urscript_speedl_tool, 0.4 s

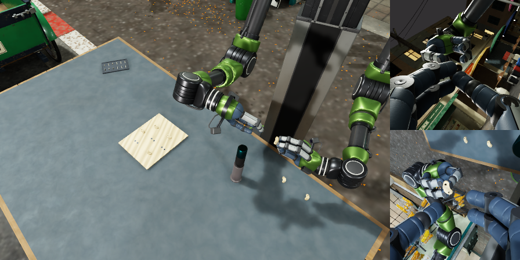R 177 640 523, 75 66 -8, -48 61 63, 26, tips 0 -22 146, 12 21 147, -12 21 147. L 268 696 505, -84 -49 24, -38 84 38, 0, tips 0 6 145, 12 -7 147, -12 -6 147. Base. Camera 992, 0 78 63, 100 0 0

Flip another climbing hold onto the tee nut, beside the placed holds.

speedl(in_tool([0.023, -0.103, 0.049, -0.01, -0.31, -0.16]), a=5) # right
rq_move(203) # right
set_thumb([0.000, 0.000, 0.000]) # right
set_index([0.000, 0.000, 0.000]) # right
set_middle([0.000, 0.000, 0.000]) # right
speedl(in_tool([-0.016, -0.070, 0.014, 0.36, -0.40, -0.28]), a=5) # left
rq_move(255) # left
set_thumb([0.000, 0.000, 0.000]) # left
set_index([0.000, 0.000, 0.000]) # left
set_middle([0.000, 0.000, 0.000]) # left
set_base([0.000, 0.000, 0.000])
